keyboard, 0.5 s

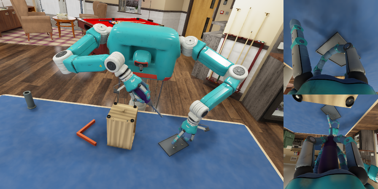R 61 415 599, 68 72 -10, 55 -42 72, 25, tips 0 -19 123, 18 0 123, 0 19 122, -19 0 123. L 308 664 597, -10 99 1, 55 6 -83, 0, tips 0 5 110, 87 0 116, 0 -6 110, -87 0 116. Base. Camera 695, 6 55 83, 99 -11 0

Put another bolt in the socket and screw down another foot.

R> d3 f2 s1 x15 ring 0 -1 0 L> r49 s6 k7 e25 j23
